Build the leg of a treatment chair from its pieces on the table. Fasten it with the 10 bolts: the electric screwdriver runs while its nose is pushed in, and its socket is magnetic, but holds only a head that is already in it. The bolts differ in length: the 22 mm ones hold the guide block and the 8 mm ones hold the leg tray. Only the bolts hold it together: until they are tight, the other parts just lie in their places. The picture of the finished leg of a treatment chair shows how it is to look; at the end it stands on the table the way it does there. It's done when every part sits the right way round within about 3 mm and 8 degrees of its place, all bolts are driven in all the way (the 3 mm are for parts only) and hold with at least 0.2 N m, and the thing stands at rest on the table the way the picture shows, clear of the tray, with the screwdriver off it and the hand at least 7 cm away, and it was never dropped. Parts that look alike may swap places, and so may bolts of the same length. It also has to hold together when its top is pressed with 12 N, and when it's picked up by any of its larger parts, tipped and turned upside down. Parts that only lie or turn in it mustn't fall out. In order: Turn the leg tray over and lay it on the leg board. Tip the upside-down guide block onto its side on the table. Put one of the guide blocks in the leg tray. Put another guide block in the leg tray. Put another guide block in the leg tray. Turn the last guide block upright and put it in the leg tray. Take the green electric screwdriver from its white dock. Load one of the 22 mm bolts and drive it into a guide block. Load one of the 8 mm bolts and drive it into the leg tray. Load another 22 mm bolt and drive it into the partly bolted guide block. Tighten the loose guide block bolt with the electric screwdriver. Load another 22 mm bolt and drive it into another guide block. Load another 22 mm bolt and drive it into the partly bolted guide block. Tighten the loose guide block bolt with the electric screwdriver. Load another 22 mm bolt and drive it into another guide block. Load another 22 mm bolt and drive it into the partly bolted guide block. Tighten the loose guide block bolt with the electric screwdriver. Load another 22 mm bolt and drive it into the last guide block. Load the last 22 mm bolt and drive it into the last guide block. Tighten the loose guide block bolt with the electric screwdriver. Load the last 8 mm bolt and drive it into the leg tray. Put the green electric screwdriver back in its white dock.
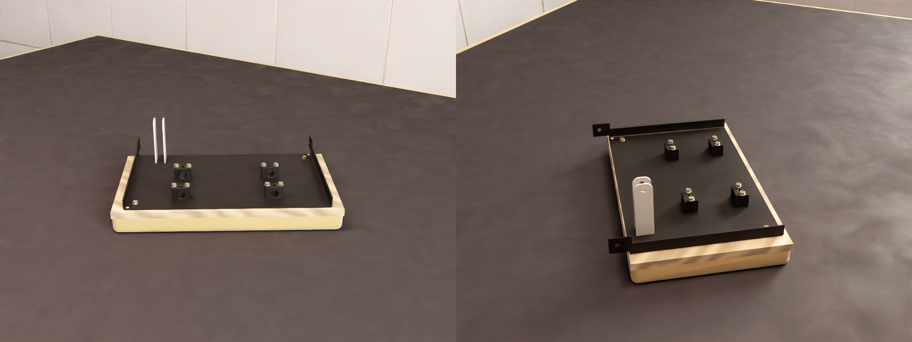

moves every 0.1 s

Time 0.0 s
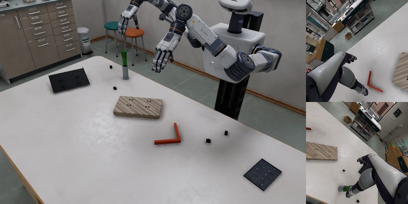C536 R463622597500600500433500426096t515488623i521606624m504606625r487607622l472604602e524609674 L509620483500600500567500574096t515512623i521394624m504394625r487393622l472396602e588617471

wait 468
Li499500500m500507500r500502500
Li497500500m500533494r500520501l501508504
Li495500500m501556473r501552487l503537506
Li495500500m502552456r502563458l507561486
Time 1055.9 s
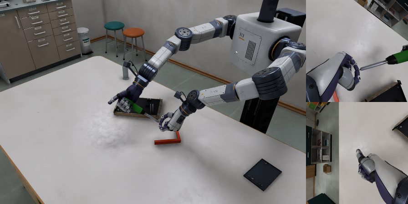C536 R460661453473524407441572536000t554600578i523534562m505529564r489531569l472542575e537619553 L506693467431553549521450584000t518461606i520448608m506455563r490457556l478458551e601611427

L500499499496505504500
L499500498495506505500e501501499
L499501498494507505500
L499501499495506505500e500499500
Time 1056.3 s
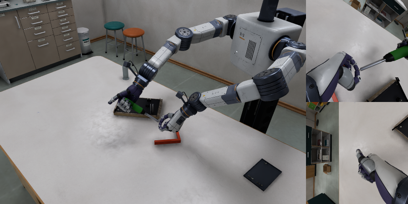C536 R460661453473524407441572536000t554600578i523534562m505529564r489531569l472542575e537619553 L505693466432552551530457585000t518461606i520448608m506455563r490457556l478458551e602611426

L500501499497504503500
L500500499
hold
L501501500
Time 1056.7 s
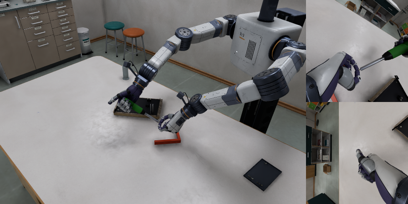C536 R460661453473524407441572536000t554600578i523534562m505529564r489531569l472542575e537619553 L505693466432552552534460585000t518461606i520448608m506455563r490457556l478458551e602611426

L503502500
L504503500
L505503500
L505503500
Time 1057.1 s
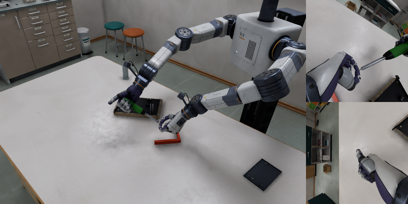C536 R460662453473524407441572536000t554600578i523534562m505529564r489531569l472542575e537619553 L506694466432552552534460585000t519461606i520448608m506455563r490457556l478458551e602612426

hold
hold
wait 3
R501499501
L500500500t500497499i501503498
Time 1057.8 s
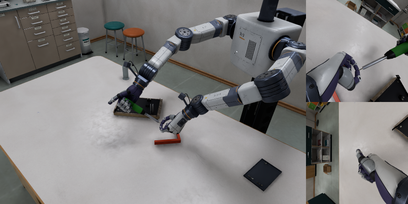C536 R460661453473524407441572536000t554600578i523534562m505529564r489531569l472542575e537619553 L507694466432552552534460585000t519461606i520448608m506455563r490457556l478458551e603612426

Lt500499499i500501499
Lt500501500i500499500
Lt500503500i499497500
Lt500506501i499495500
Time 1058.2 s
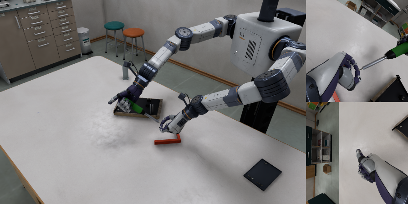C536 R460661453473524407441572536000t554600578i523534562m505529564r489531569l472542575e537619553 L507694466432552552534460585000t519461606i520448607m506455563r490457556l478458551e603612426

Lt500507500i499492500m500501505r500501502l500501501
Lt499504500i499493500m500500506r500502506l501502505
Lm500500507r500502504l500502504
Lm500500506r500502507
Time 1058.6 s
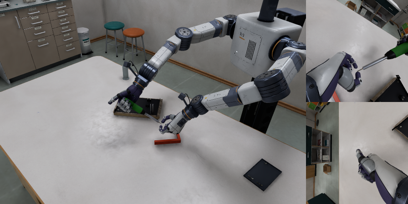C536 R460661453473524407441572536000t554600578i523534562m505529564r489531569l472542575e537619553 L507694466432552552534460585005t518467606i518439607m506456569r490459560l479460555e603612426

L501500500m500501505l501502503
Lr500501505
Lm500500502r500500502
Lr500500501l500500501
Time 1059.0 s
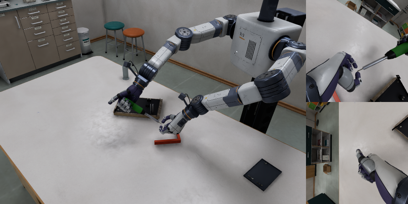C536 R460661453473524407441572536000t554600578i523534562m505529564r489531569l472542575e537619553 L507694466432552552534460585005t518467606i518438607m506456574r490460566l479462558e603613425

hold
Ll500499501
hold
Ll500499501
Ll500500501
Ll500500501
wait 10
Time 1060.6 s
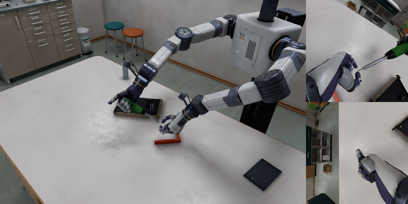C536 R460661453473524407441572536000t554600578i523534562m505529564r489531569l472542575e537619553 L507694466432552552534460585005t518468606i518438607m506456574r490460566l479461559e603613425

hold
hold
hold
hold
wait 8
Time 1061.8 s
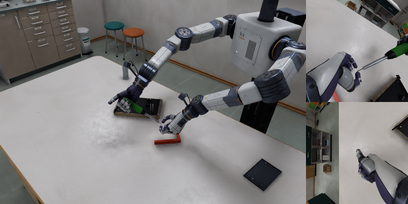C536 R460661453473524407441572536000t554600578i523534562m505529564r489531569l472542575e537619553 L507694466432552552534460585005t518468606i518438607m506456574r490460566l479461559e603613425

hold
hold
hold
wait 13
R500497501 L502500499
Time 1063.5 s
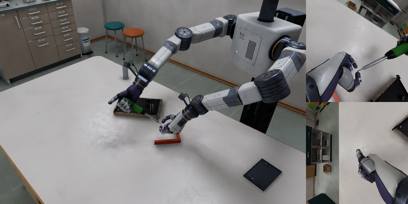C536 R460661453473524407441572536000t554600578i523534562m505529564r489531569l472542575e537619553 L507694466432552552534460585005t518468606i518438607m506456574r490460566l479461559e603613425

R498494503 L505498498
R497491505500499498500 L509496495501499500500
R498490506500496497500e495502509 L512494492501498500500
R505493506500490493500 L512495489505494500500
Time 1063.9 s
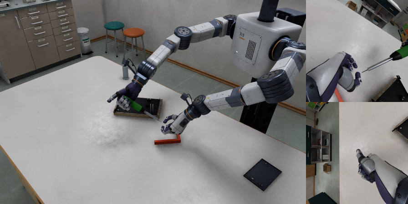C536 R459659454475524406441573534000t554600578i523534562m505529564r489531569l472542575e536618555 L510693464431551552533459585005t518467606i518438607m506456574r490460566l479461559e605612423

R516498505500482489500 L509496487511488499500t500499500i500501500
R526495507496476488500 L505497485516481499500t500498499i500502499
R533487512492472490500 L503497484519477499500t501492497i501507497m500500498r500499498l500499498
R530475522487473495500 L502498484520475498500t501487493i502512493m500500497r500500497l500500497
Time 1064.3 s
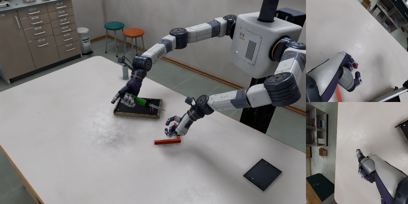C536 R467658456500523403444581519000t554600578i523534562m505529564r489531569l472542575e531622565 L512692459423545546518446582004t518466606i518439607m506456574r490460566l479461559e610613420

R525466530484474501500 L502497484521474498500t501485492i502513493m500500497l501500497
R515464539482478507500 L504498483520474498500t501490495i502508496m500500497r500500497l501499497
R507466545481482512500e495524554 L508501481520474497500t501494498i501505499m500500497r500500497l501499498
R500472550481487516500 L512503478519474497500t499507503i499495504m500501503r500500502l499500503
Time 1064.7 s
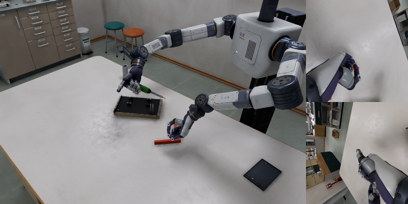C536 R476645468530503405440579483000t554600578i523534562m505529564r489531569l472542575e527630586 L513691452411537528490425565000t519458603i520446604m506456570r490460562l479460556e613615419

R496477552482490518500i499501500 L515504477519474496500t499507503m500500505r500499504l499500503
R494483555484493520500 L517504476519474496500i499495503
R493489556485495522500e511528539 L518506475519474496500i499498501r500500502l500500502
R493493557487497523500 L519506476519474496500
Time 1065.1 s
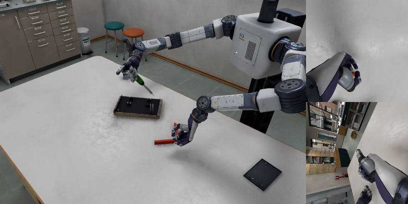C536 R475636491543490410425551458000t554600578i522534562m505529564r489531569l472542575e530641603 L519693440407537502465412532000t518464606i519442608m506456574r490459565l478460558e618617416

R495495557488499524500 L520507476519474495500
R497497557490500524500 L524508477518474494500
R499499558491501525500 L528509477518474494500
R500503552493502523500 L531509477518473494500
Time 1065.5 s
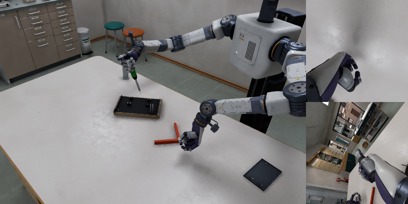C536 R473634513547492412414518453000t554600578i522534562m505529564r489531569l472542575e537652616 L528696430414546480454411495000t518464606i518442608m506456574r490460566l478461560e625618413

R500509543494502520500e517519520 L531510477518473493500
R501517526496500513500 L530509478518473493500
R500526513 L531509478518473493500e520499494
R500527502 L534509479518473493500
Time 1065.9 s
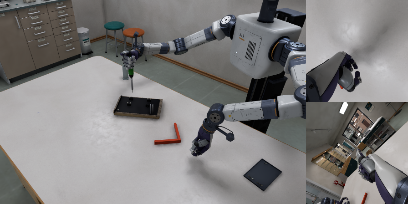C536 R473639526546496411411498454000t554600578i522534562m505529564r489531569l472542575e542659621 L540700422427559466454420461000t518464606i518442608m506456574r490460566l478461560e633619410

R500522500e505508495 L535508481517474493500
R501512499 L537507482517474493500
R502507500501500501500 L538506482517473492500
L539505482518473492500
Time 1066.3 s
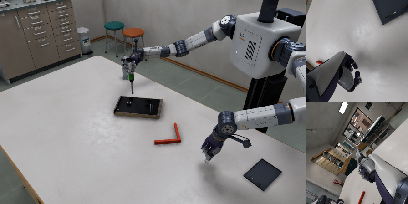C536 R473647526546495412411498454000t554600578i522534562m505529564r489531569l472542575e543661620 L554703415447574458467437430000t518464606i518442608m506456574r490460566l478461560e643619408

L539503483518474492500
L540500484518474493500
L539497485518474493500
L540495485518473492500
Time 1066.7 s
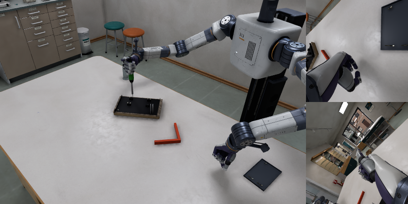C536 R473647526546496411411498454000t554600578i522534562m505529564r489531569l472542575e543661620 L572705408472589465494462408000t518464606i518442608m506456574r490460566l478461560e654619407

L539493486518474492500
R500499500500500501500 L538489486519475493500
L538484486520475493500
L535482487519476493500
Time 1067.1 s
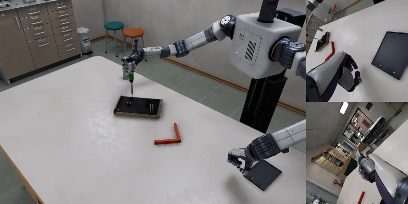C536 R473647526546496411411497454000t554600578i522534562m505529564r489531569l472542575e544661620 L588701403491598483525485404000t518464606i518442608m506456574r490460566l478461560e666619408

L532485489517479494500
L523497492512484496500
L513512495507491497500
L505521498503496498500
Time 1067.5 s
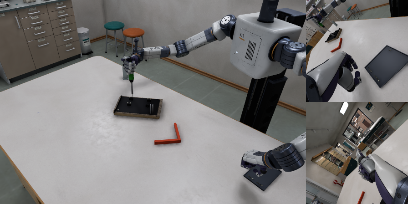C536 R473647526546496411411497454000t554600578i522534562m505529564r489531569l472542575e544662620 L598699400500600499546499411000t518464606i518442608m506456574r490460566l478461560e672619409

L501520500
L501513500
L501506500
hold
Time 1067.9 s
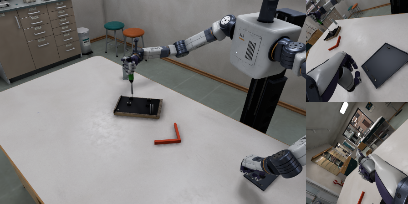C536 R473647526546496411411497454000t554600578i522534562m505529564r489531569l472542575e544661620 L598705400501600500547500411000t518464606i518442608m506456574r490460566l478461560e670620409

hold
hold
hold
hold
hold
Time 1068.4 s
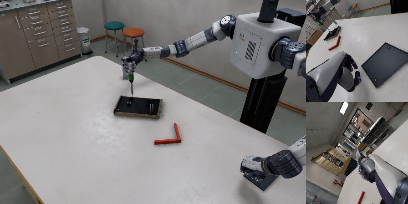C536 R473647526546496411411497454000t554600578i522534562m505529564r489531569l472542575e544661620 L598705400500600500546500411000t518464606i518442608m506456574r490460566l478461560e670620409

hold
hold
hold
hold
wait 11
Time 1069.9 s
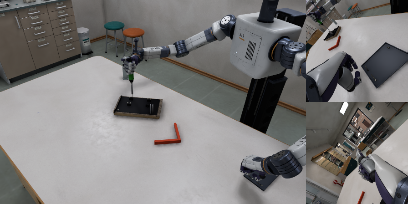C536 R473647526546496411411497454000t554600578i522534562m505529564r489531569l472542575e544662620 L598705400500600500546500411000t518464606i518442608m506456574r490460566l478461560e670620409

hold
hold
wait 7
R500500500
R499501499
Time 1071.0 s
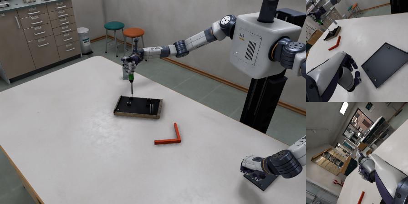C536 R473647526546496411411497454000t554600578i522534562m505529564r489531569l472542575e544662620 L598705400500600500546500411000t518464606i518442608m506456574r490460566l478461560e670620409

R499502499
R500502499
hold
R501501500
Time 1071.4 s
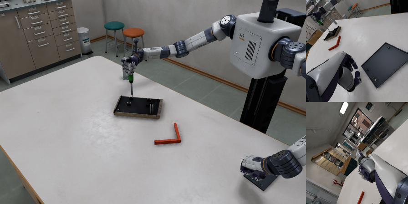C536 R473648526546496411411497454000t554600578i522534562m505529564r489531569l472542575e544662619 L598705400500600500546500411000t518464606i518442608m506456574r490460566l478461560e670620409

R501501501
hold
hold
R499501500
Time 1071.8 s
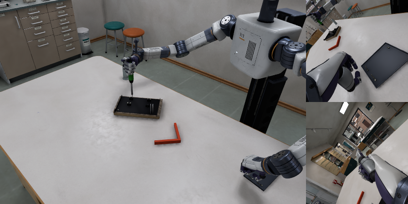C536 R473648526546496411411497454000t554600578i522534562m505529564r489531569l472542575e544662619 L598705400500600500546500411000t518464606i518442608m506456574r490460566l478461560e670620409

hold
hold
hold
hold
